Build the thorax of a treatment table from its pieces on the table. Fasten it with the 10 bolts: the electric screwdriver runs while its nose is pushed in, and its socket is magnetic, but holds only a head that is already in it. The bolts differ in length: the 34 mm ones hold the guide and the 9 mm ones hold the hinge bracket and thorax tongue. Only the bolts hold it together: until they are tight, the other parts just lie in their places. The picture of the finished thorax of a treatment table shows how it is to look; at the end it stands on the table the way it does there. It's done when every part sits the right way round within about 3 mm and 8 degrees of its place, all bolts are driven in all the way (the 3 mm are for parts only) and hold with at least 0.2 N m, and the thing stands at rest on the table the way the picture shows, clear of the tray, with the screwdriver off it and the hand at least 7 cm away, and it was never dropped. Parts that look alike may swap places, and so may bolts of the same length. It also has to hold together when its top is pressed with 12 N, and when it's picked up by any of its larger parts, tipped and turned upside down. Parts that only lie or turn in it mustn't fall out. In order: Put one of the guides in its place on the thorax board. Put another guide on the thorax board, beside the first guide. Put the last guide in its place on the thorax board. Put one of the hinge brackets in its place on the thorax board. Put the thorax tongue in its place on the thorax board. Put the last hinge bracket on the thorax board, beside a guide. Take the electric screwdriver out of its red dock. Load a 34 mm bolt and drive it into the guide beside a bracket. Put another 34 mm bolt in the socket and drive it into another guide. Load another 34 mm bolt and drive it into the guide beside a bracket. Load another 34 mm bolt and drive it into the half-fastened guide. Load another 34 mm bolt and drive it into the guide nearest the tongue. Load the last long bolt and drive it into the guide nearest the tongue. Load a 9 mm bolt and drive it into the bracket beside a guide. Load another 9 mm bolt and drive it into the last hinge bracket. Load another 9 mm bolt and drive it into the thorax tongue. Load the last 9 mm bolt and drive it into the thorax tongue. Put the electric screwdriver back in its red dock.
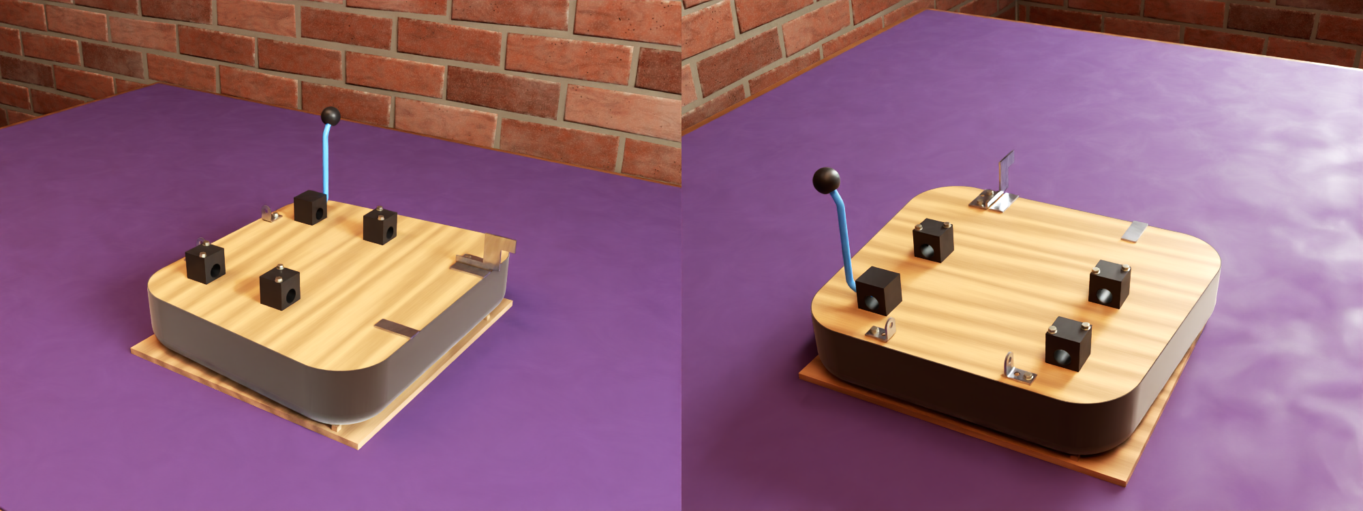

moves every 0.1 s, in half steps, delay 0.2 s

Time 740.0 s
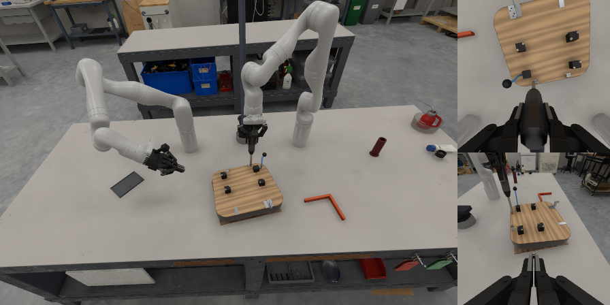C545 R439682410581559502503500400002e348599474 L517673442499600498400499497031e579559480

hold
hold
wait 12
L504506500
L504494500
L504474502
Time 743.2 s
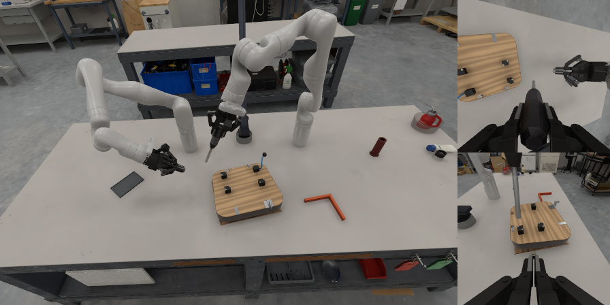C545 R439682410581559502503500400002e348599474 L479640419459591498409459497031e575563468

L461512490501500510500
L474518497
L488514499
hold
L500500500
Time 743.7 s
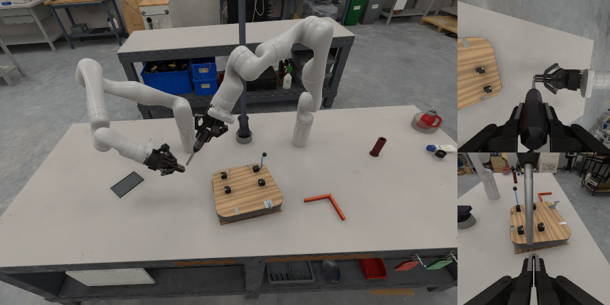C545 R439682410581559502503500400002e348599474 L467639412449586498414449498031e571567461

hold
hold
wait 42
R500498502
R501496506
R503496506
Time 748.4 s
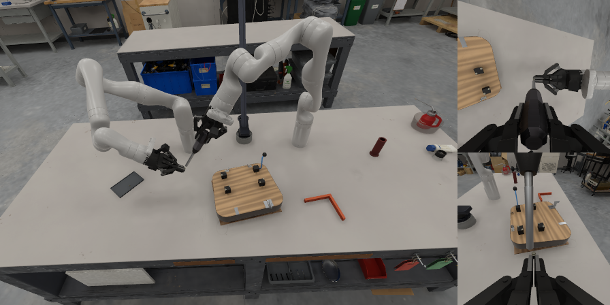C545 R439682410581559502503500400002e348599474 L466640412449586498414449498031e570567461

R503496506
R500496504
hold
hold
hold
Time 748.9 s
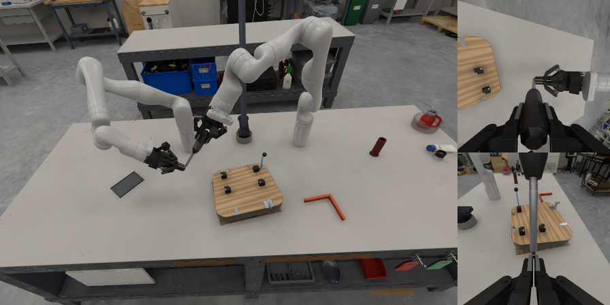C545 R439681412581559502502500400002e348598476 L466640412449586498414449498031e570567461

hold
hold
hold
hold
R502500500
R502500502
R502500502
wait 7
R502498500
R504494500
R506490501
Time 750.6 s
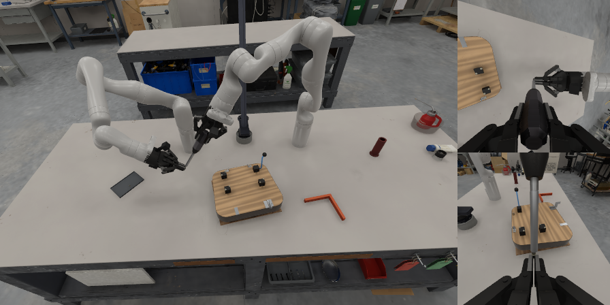C545 R439681412581559502502500400002e348598476 L466640412449586498414449498031e570567461

R508488499
R508486499
R510484499
R508486501
R504494500
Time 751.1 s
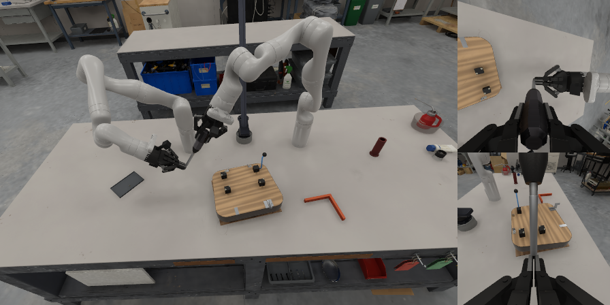C545 R441678412580560502502500400002e349596476 L466640412449586498414449498031e571567461

R500502500 L496508500500500502500
R498506500
R498506500
hold
hold
